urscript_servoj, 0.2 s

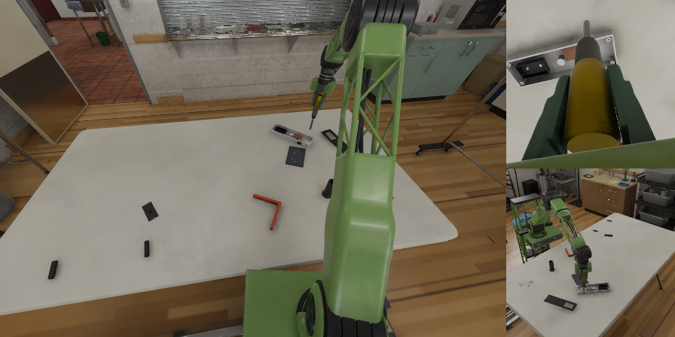R joints 8 47 75 4 66 22, 974 -114 200, -11 8 -99, -53 -85 -1, 34. Torso joints 587. Base. Head 2 48. Camera 19 197 747, 67 2 -74, 3 -100 0
servoj([0.1397, 0.8217, 1.3069, 0.0637, 1.1457, 0.3846])
rq_move(170)
set_torso([0.587])
set_base([0.000, 0.000, 0.0000])
set_head([0.0336, 0.8361])

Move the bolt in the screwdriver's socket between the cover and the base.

servoj([0.0900, 0.7972, 1.3516, 0.0597, 1.1276, 0.3519])
rq_move(255)
